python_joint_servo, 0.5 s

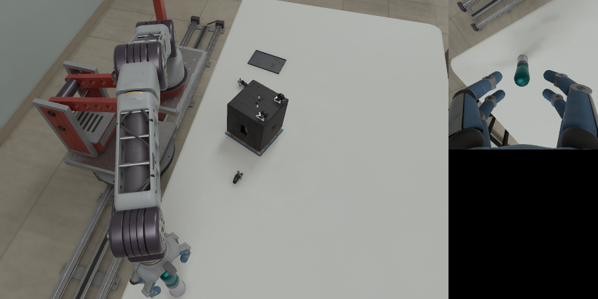R joints 67 54 42 1 84 -134, 595 -684 238, 1 0 -100, 39 92 1, 69, tips 18 -43 146, 18 42 147, -18 43 147, -18 -42 147. Torso joints 355. Base. Camera 773 -812 1001, -15 52 -84, 96 28 0
arm.servo_j([1.168, 0.948, 0.732, 0.016, 1.465, -2.334])
arm.gripper.move(0.069)
arm.move_thumb(0.018, -0.043, 0.146)
arm.move_index(0.018, 0.042, 0.147)
arm.move_middle(-0.018, 0.043, 0.147)
arm.move_ring(-0.018, -0.042, 0.147)
torso.move(0.355)
base.move(0.000, 0.000, 0.000)

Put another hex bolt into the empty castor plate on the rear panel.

arm.servo_j([1.167, 0.953, 0.686, 0.017, 1.507, -2.334])
arm.move_index(0.018, 0.043, 0.147)
arm.move_ring(-0.018, -0.043, 0.147)
